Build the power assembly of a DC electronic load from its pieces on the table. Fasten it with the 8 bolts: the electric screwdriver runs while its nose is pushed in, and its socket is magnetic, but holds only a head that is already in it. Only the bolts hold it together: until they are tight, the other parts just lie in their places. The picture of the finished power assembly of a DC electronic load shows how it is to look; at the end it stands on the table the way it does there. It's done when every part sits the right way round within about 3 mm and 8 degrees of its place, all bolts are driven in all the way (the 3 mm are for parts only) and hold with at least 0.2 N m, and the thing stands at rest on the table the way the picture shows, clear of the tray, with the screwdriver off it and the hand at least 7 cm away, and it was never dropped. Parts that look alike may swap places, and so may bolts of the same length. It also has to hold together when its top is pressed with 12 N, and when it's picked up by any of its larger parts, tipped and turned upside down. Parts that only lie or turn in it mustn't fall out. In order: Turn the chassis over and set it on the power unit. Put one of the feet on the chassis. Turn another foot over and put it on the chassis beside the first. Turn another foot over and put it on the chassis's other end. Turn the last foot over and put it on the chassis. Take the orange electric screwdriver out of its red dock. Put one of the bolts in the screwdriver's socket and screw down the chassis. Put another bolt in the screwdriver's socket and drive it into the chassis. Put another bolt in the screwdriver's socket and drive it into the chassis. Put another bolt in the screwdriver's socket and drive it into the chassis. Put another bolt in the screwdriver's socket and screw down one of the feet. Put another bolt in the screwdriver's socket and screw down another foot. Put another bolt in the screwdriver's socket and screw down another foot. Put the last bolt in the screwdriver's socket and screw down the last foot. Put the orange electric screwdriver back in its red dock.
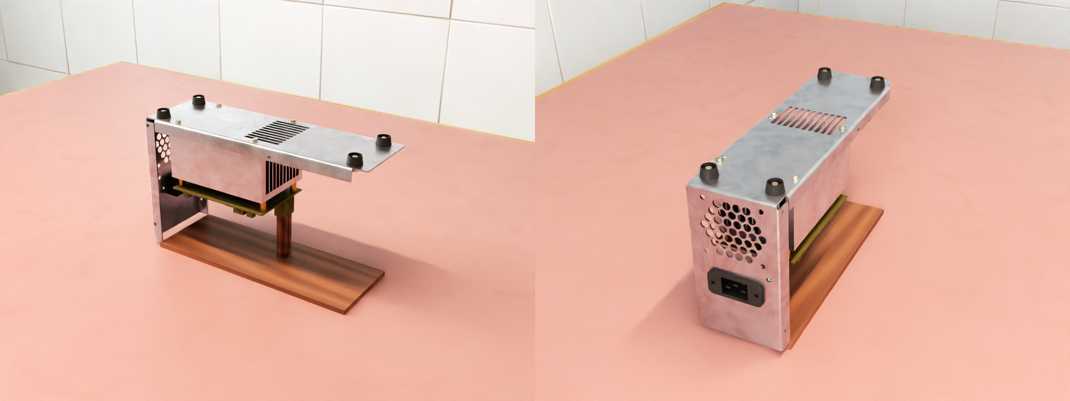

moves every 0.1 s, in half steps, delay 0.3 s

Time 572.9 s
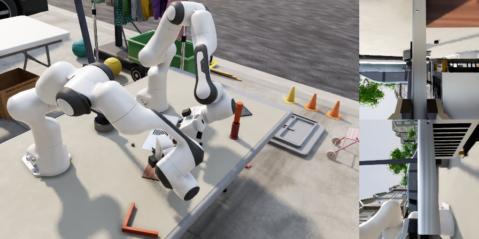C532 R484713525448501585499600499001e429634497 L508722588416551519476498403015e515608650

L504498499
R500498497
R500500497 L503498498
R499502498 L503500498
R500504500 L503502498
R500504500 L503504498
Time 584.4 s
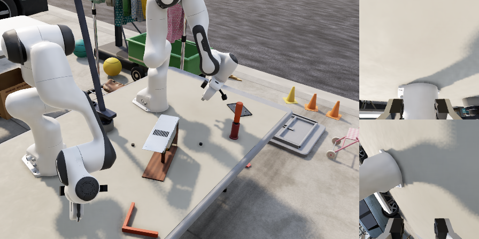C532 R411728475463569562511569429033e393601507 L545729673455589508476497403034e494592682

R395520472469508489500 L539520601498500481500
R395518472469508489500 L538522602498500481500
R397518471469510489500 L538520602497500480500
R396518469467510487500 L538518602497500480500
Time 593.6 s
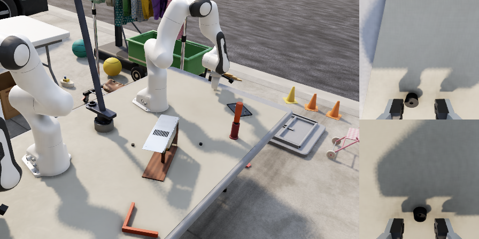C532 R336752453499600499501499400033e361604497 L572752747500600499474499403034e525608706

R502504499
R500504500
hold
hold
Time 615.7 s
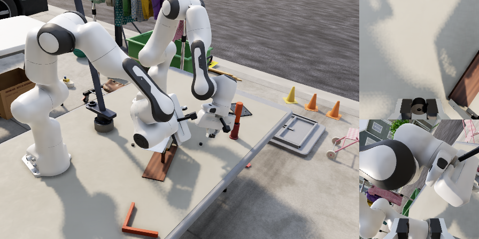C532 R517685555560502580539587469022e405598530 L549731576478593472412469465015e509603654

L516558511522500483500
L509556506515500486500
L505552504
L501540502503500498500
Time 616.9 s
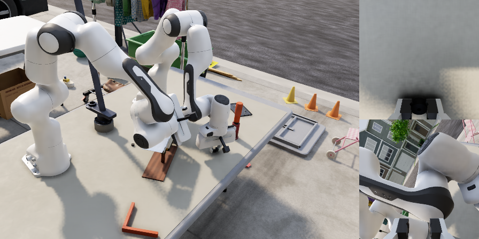C532 R517685555560502580539587469022e405598530 L556754579499600499408499461015e512615636

L500504500
L500504500500500500519
hold
hold
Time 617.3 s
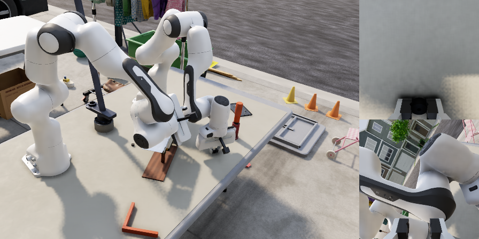C532 R517685555560502580539587469022e405598530 L556754579499600499408499461015e512616636

hold
hold
hold
L500500500
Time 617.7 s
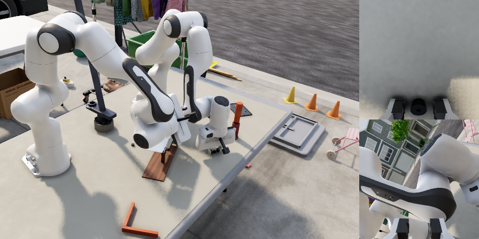C532 R517685555560502580539587469022e405598530 L555755579499600499408499461034e512616635

L500494500
L500490500
L500486500
L500490500
L500492500
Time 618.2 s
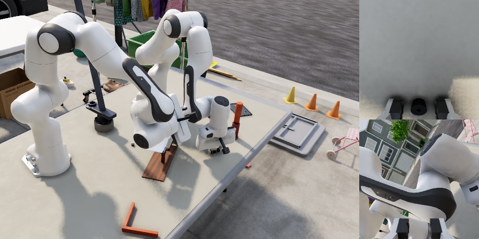C532 R517685555560502580539587469022e405598530 L556755579499600499408499461034e512616635

hold
hold
hold
hold
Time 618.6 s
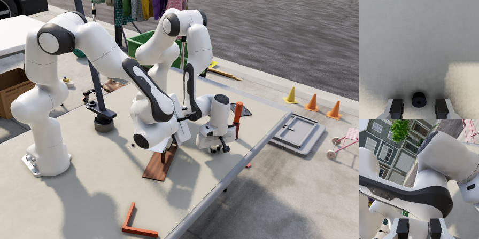C532 R517685555560502580539587469022e405598530 L556752579499600499408499461034e511615637

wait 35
L500502500
hold
L500504500
L500504500
hold
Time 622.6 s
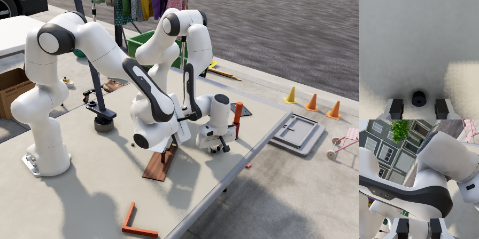C532 R517685555560502580539587469022e405598530 L556752579499600499408499461034e511615637

L500502500
L500502500500500500466
hold
hold
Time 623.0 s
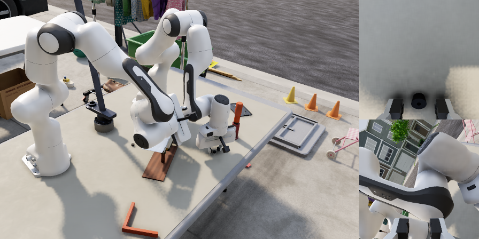C532 R517685555560502580539587469022e405598530 L556753579499600499408499461034e511615636

hold
hold
hold
hold
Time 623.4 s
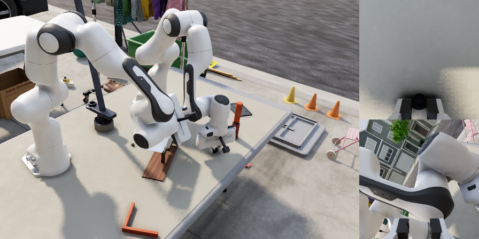C532 R517685555560502580539587469022e405598530 L556753579499600499408499461016e511615636

hold
L500494500
L498474501
L497450500497500502500
L492428496489500509500
L485416494483500513500
L480406490476500518500
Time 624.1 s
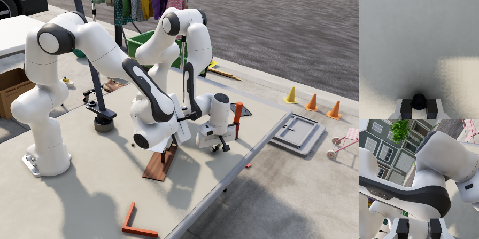C532 R517685555560502580539587469022e405598530 L555750579499600499408499461015e511614637

L476404488473500523500
L473410488471500525500
L471420485468500524500
L471432485470500523500
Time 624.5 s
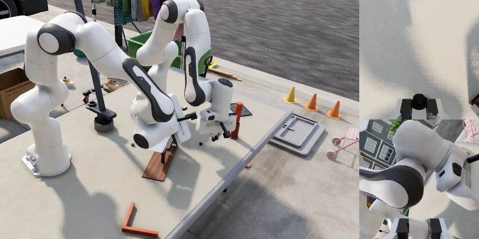C532 R517685555560502580539587469022e405598530 L552733578490598485409485462015e508605649

L472440486471500525500
L471446489471502525500
L473452491468500524500
L474458489468500524500
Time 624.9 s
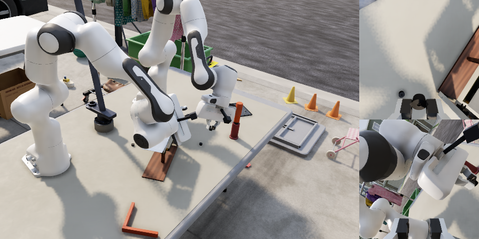C532 R517685555560502580539587469022e405598530 L546717575474590465413462468015e502598660

L473462488470500523500
L475464487470502523500
L475466487468500524500
L476468488468500524500
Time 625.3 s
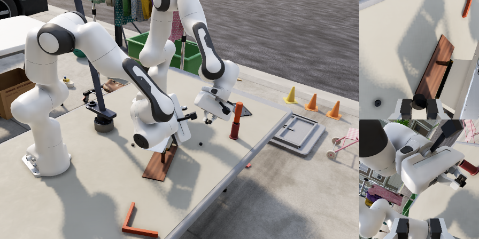C532 R517685555560502580539587469022e405598530 L541708573461575446421443478015e498595665

L476466488468500524500
L476466488468500524500
L473466491470500523500
L474466492470500523500
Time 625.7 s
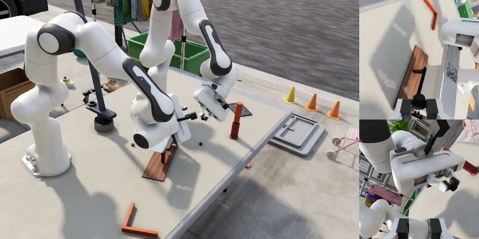C532 R517685555560502580539587469022e405598530 L535701571450554432431428493015e497595667

L477464493468500524500
L477464493468500524500
L473466488470500523500
L467470477473500521500
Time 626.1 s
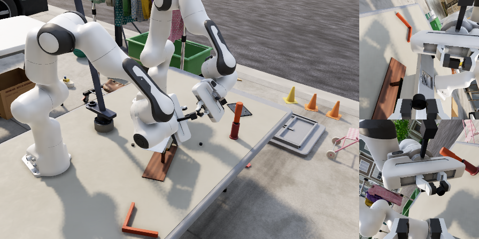C532 R517685555560502580539587469022e405598530 L530694569443530423444418510015e498595667

L463478468478502517500
R500502500 L465486464486502511500
R501502502 L473496471494500505500
L485498484
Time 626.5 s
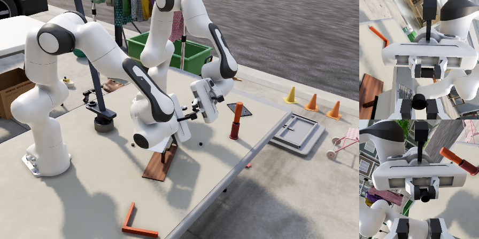C532 R517685555560502580539587469022e405598530 L524687565441505420457414527015e500595666

L496500495
L500500500
hold
hold
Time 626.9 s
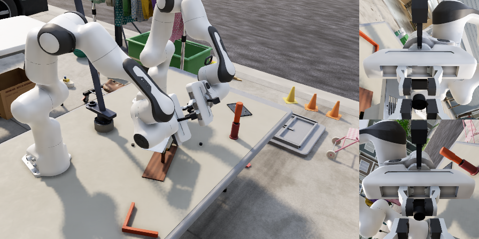C532 R517685556560502580539587469022e406599530 L519686560440499420460414531015e501596664

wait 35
R501502502
R504502505
R503502508
R503502508
R505500506
R505500506
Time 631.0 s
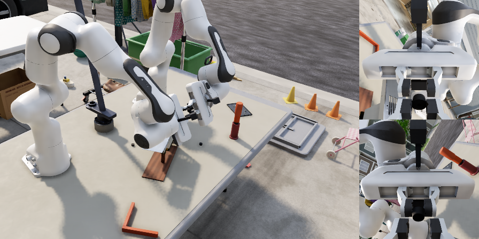C532 R518685556560502580539587469022e406599530 L519686560440499420460414531015e501596664

R502498506
R501500504
R501498504
R502500503
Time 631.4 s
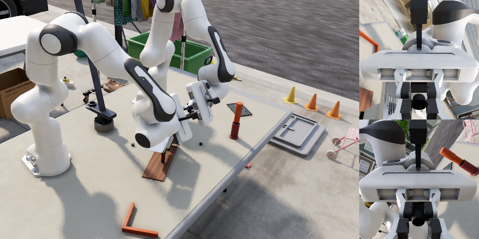C532 R519686557560502580539587469022e407599530 L519686560440499420460414531015e501596664

R502500503
R502502503
hold
hold
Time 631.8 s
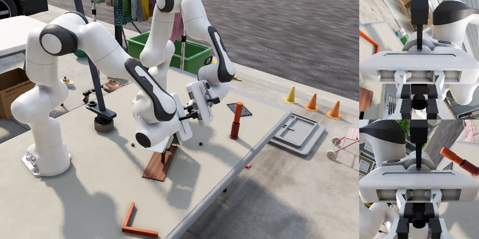C532 R519685558560502580539587469022e407599531 L519686560440499420460414531015e501596664

R500498500499500498478
hold
hold
hold
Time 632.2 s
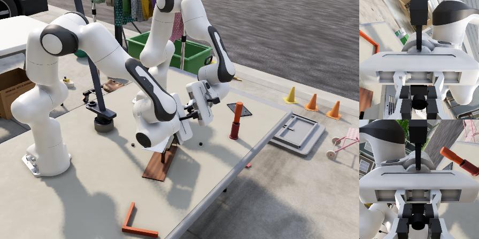C532 R519686558560502580539587469022e407599531 L519686560440499420460414531015e501596664

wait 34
L500500500500500500514
L500500500500500500509
hold
hold
hold
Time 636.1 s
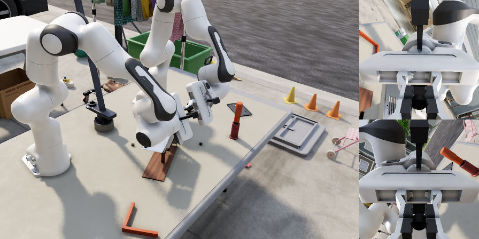C532 R519686558560502580540586469014e407599531 L519686560440499420460414531015e501596664

hold
R493502490 L507500510
R479502473 L521500527
R472498456495500504500 L512502531505500496500
R469490450487498510500 L476508518514502489500
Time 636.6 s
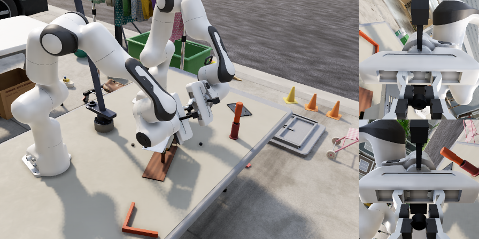C532 R519686558560502580540586469014e407599531 L519686560440499420460414531024e501596664

R472488453479498516500 L438510497523504485500
R477492460474496522500 L415510482529504483500
R482498466471496525500 L405510475531506478500
R483502468471494525500 L398510472531508478500
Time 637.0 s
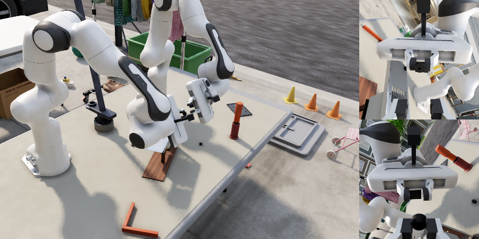C532 R513685550559509580536586464014e402597530 L518687565440507420456414525024e498595667

R484506472471494525500 L398508472531508478500
R484512472472494526500 L399508474530508480500
R485514474472494526500 L403510476530508480500
R485518474474492525500 L409516479530508480500
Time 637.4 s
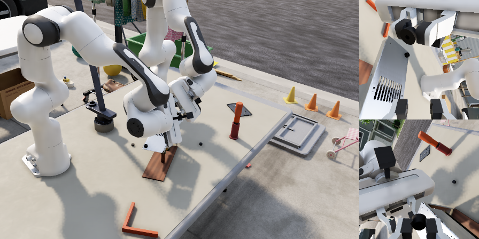C532 R509684543553534578523583448014e394594533 L499689560439532428445417509024e484592670

R483518475474492525500 L411518482530510480500
R483520475472494526500 L415520487530510480500
R483520478471494525500 L418522492530510480500
R484522479471494525500 L423528498530508480500
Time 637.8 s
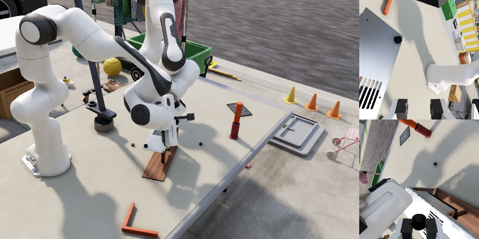C532 R506688537542557571511574434014e392593535 L479692555441556441434425495024e476592671

R484522479471494525500 L431534505530508480500
R483520481470496523500 L439540512529506478500
R483518481470496520500 L449544522527504479500
R481516482470498520500 L453550531526504478500
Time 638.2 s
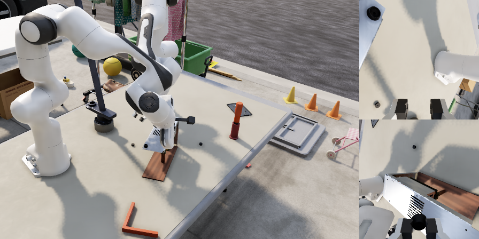C532 R502692532527576559501561421014e391593535 L463697554447575460423438484024e476592667

R482516483467498520500 L465558540526502475500
R482514486466500518500 L472568549525500473500
R481514489467500516500 L485574557522498473500
R481510489465502514500 L497580565519496473500
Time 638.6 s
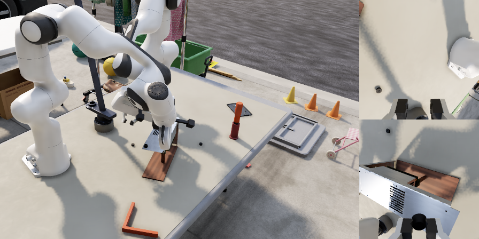C532 R499696528513590541495542410014e391593536 L452706558460589478414455476024e477594662

R480510490463502511500 L508582570518494474500
R480512490463502508500 L515584572515494473500
R484524495471502505500 L521580567509492476510
R490540497482502503500 L524578565506492478500
